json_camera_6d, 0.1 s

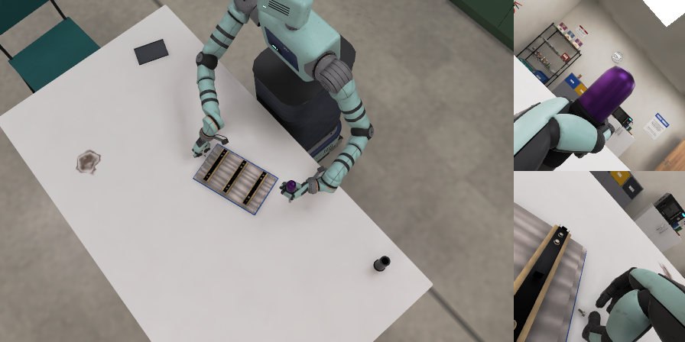R -233 -78 2054, 9 31 95, -83 54 -10, 2, tips 15 28 91, 15 50 92, 5 36 62. L 83 53 1776, -93 -37 6, 37 -85 37, 0, tips 30 -53 87, 16 -28 65, 4 -26 63. Base. Camera 1909, -5 -34 -94
{"right": {"position": [-0.233, -0.078, 2.054], "rotation": [0.545, 0.779, -0.308, -0.833, 0.544, -0.099], "gripper": 0.002, "thumb": [0.015, 0.028, 0.091], "index": [0.015, 0.050, 0.092], "middle": [0.005, 0.036, 0.062]}, "left": {"position": [0.083, 0.053, 1.776], "rotation": [0.091, -0.364, -0.927, 0.368, -0.853, 0.371], "gripper": 0.000, "thumb": [0.030, -0.053, 0.087], "index": [0.016, -0.028, 0.065], "middle": [0.004, -0.026, 0.063]}, "base": [0.000, 0.000, 0.000]}

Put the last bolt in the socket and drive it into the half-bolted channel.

{"right": {"position": [-0.230, -0.070, 2.063], "rotation": [0.596, 0.745, -0.300, -0.800, 0.584, -0.138], "gripper": 0.002, "thumb": [0.015, 0.029, 0.091], "index": [0.015, 0.051, 0.092], "middle": [0.005, 0.036, 0.062]}, "left": {"position": [0.083, 0.052, 1.776], "rotation": [0.085, -0.367, -0.926, 0.368, -0.852, 0.372], "gripper": 0.000, "thumb": [0.028, -0.063, 0.080], "index": [0.017, -0.037, 0.041], "middle": [0.005, -0.039, 0.046]}, "base": [0.000, 0.000, 0.000]}
